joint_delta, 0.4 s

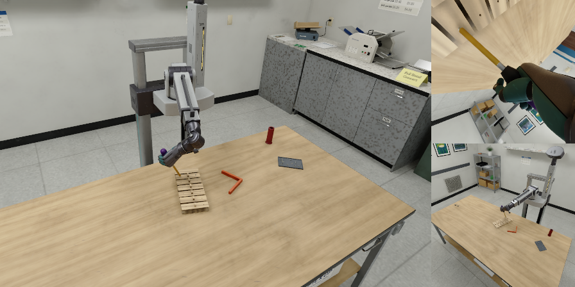R joints 17 75 53 -53 -88 2, 431 -300 900, -85 -41 -34, 53 -67 -52, 0, tips 36 64 102, 19 31 73, 5 29 74, -9 26 68, -20 28 67. Torso joints 675. Base. Camera 1591 -749 1815, -69 47 -55, 53 85 6

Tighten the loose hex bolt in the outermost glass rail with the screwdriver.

R500508498501497495500t498501500i501500496m500500500r500500494l502501486 B500500500
